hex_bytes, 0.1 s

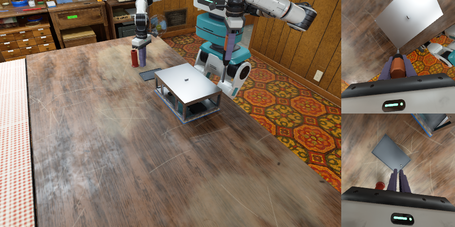R -164 684 1260, -3 100 -2, -47 -3 -88, 8. L 243 458 927, 1 100 0, 2 0 100, 34. Base. Camera 1522, 0 65 76, 100 0 0

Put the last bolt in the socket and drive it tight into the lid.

83B82D86382981071EEDB800800800800800800D05800800800
